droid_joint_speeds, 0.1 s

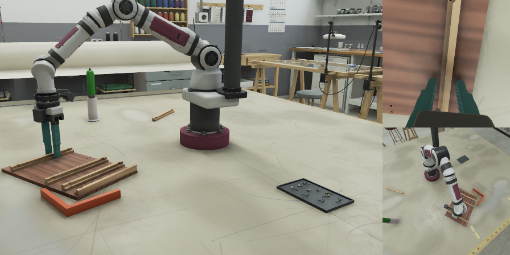R joints 4 55 77 -14 56 -50, 488 -33 28, 0 0 -100, 51 -86 -1, 28. Camera 574 1058 379, -43 -87 -26, -90 44 0

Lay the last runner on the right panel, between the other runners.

[0.05, -0.23, 0.11, -0.10, 0.15, 0.11, 0.65]
